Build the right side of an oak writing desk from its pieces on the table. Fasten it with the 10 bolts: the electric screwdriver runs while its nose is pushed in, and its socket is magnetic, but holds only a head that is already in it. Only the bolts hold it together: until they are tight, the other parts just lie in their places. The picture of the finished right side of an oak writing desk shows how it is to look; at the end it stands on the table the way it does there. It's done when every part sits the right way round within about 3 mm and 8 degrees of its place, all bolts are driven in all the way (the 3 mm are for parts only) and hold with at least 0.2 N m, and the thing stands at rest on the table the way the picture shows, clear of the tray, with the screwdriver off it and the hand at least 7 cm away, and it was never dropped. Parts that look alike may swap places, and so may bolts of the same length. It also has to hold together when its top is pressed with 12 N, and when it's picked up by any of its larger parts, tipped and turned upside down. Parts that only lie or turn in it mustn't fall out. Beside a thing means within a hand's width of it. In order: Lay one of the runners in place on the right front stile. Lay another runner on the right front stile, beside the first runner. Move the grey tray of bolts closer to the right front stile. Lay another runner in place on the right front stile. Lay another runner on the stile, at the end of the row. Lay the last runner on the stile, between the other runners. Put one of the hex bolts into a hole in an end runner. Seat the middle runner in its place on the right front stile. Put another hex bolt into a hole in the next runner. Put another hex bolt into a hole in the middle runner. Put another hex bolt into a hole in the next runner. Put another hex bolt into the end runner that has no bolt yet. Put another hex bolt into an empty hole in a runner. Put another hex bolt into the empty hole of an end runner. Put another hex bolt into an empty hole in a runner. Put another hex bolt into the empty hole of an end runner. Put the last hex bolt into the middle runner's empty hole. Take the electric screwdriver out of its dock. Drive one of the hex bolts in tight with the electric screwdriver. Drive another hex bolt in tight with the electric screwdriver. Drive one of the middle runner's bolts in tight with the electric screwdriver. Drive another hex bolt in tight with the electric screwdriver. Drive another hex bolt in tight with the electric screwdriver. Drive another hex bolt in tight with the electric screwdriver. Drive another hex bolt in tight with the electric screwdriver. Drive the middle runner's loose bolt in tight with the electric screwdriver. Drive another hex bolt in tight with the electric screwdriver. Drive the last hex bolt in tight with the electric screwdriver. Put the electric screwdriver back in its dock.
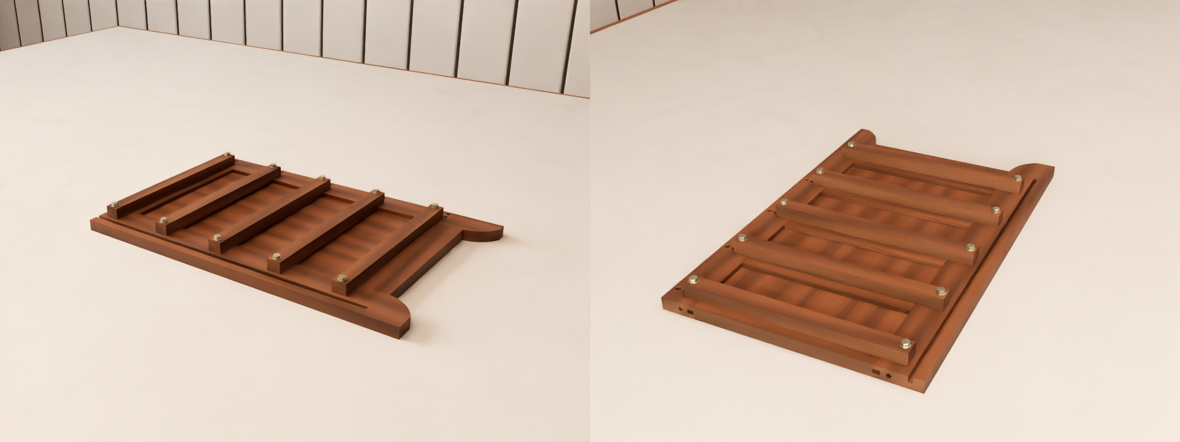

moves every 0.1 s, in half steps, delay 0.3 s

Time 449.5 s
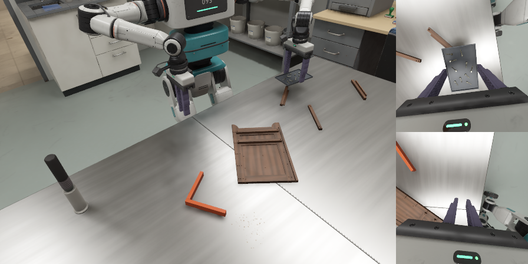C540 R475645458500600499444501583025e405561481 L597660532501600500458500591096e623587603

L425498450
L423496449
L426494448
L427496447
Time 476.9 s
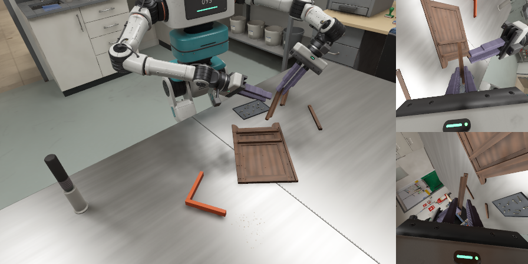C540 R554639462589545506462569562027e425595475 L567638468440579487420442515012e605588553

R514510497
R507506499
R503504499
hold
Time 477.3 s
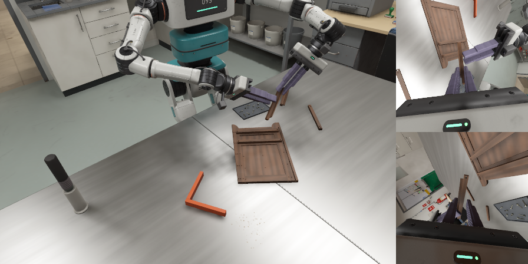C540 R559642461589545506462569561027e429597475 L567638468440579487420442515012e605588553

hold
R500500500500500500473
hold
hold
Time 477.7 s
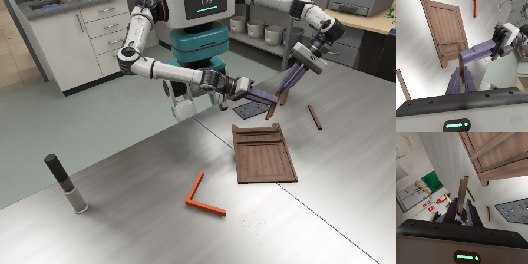C540 R560643461589544505462569561027e430598475 L567638468440579487420442515012e605588553

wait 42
L500500500500500500516
hold
hold
hold
hold
hold
hold
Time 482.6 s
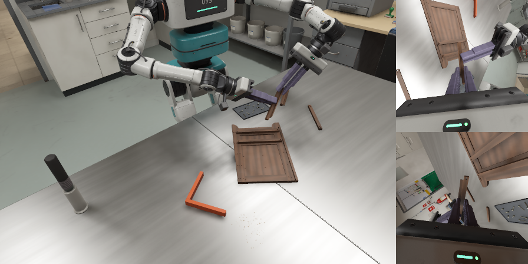C540 R560643461589544505462569561011e430598475 L567638468440579487420442515012e605588553

hold
L502498501
L514482502
L530466510
L547464532
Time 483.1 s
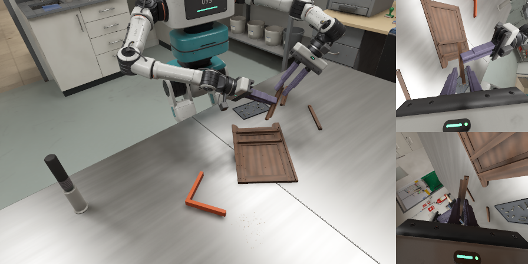C540 R560643461589545505462569561011e430598475 L567638468440579487420442515028e605588553

L557472556
L556492575
L549512587
L544526589e541506586
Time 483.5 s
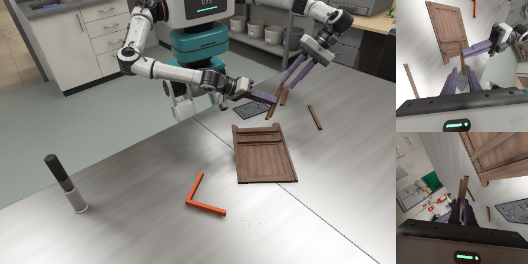C540 R560643461589544505462569561011e430598475 L575632473440579487420442515028e608585556

L539534589
L535538590502502501500
L536538588
L532534580
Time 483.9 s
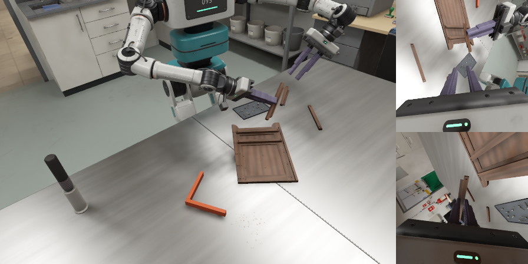C540 R560643461589544505462569561011e430598475 L586635491440579486420442515028e618586574

L525530571
L519526555
L516520541
L508512523
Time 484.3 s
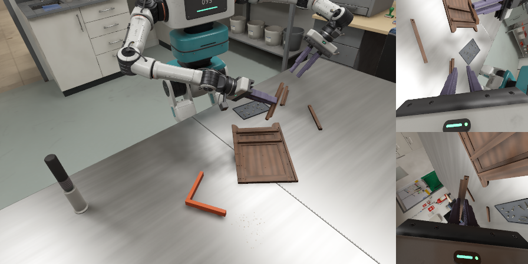C540 R560642461589544505462569561011e430598475 L594644512440579487420442516028e623588596

hold
L500500500
hold
hold
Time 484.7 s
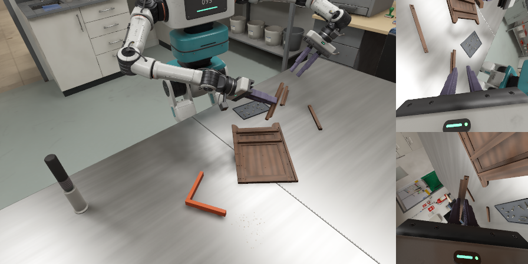C540 R560643461589544505462569561011e430598475 L596646518440579487420442516028e623588601

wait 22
B500500501
R506500502 L502500505500498500500 B500500509
R519500512500496500500 L510500517500496500500 B500500522
R536498524500492500500 L519500532500492500500 B500500536
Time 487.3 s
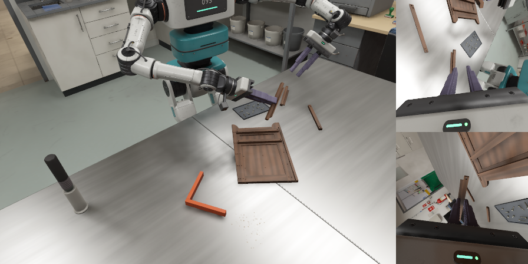C540 R560643461589544505462569561011e430598475 L596646518440579487420442516028e623588601

R545500531500490500500 L524500544500488500500 B500500549
R545500535500488500500 L522500546500488500500 B500500559
R538500534500490500500 L517500541499490502500 B500500566
R529500529500494500500 L510500534499494502500 B500500570
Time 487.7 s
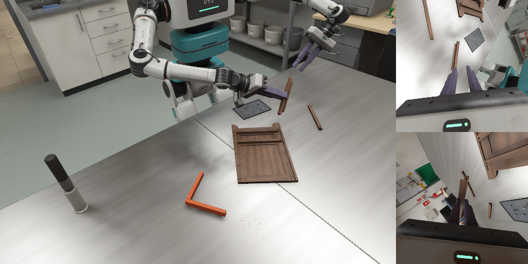C540 R575642471588544517455569556011e441599472 L604646532442579480419442505028e622587614

R517498521500496500500 L506498523500496500500 B500500571
R507498510 L502500511 B500500568
R500500497 L498500499 B500500563
R492500485500502500500 L498500487500502500500 B500500555
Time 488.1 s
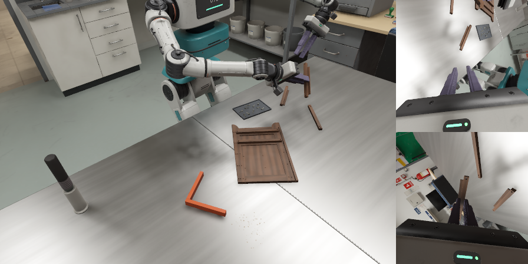C540 R606642504579544543440569540011e481601468 L615646570451579463421442481028e606584658

R486500474500506500500 L499500476500506500500 B500500543
R481500463500508500500 L499500463500508500500 B500500530
R476500452500510500500 L499500452500510500500 B500500516
R473500447500510500500 L500500449502512499500
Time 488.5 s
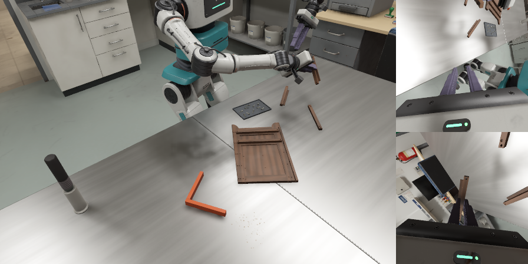C540 R618642523572545554434569530011e499600468 L616646590457579456425442469028e594584675

R474500454500510500500 L501500453502512499500
R482500468500508500500 L500500467
R490500485 L499500483500502500500
hold
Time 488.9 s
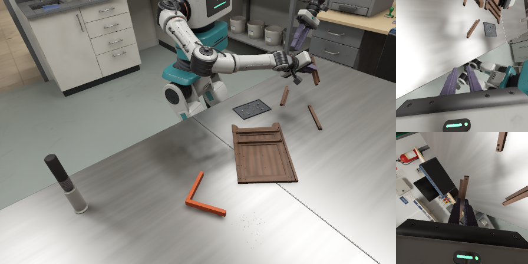C540 R614642516574545550436569533011e495598463 L616646583455579459423442473028e597588669

hold
R499500498
hold
hold
hold
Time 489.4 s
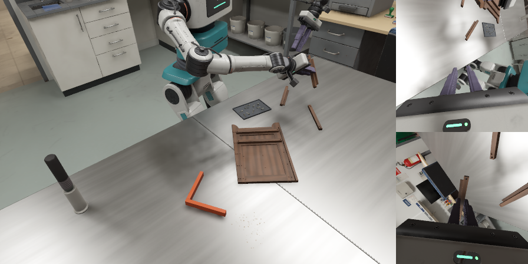C540 R613643514575545549436569534011e493597462 L616646581454579459423442474028e598588667

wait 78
R495500494
R483502475501504502500
R468504454503508508500
R456504435506516513500
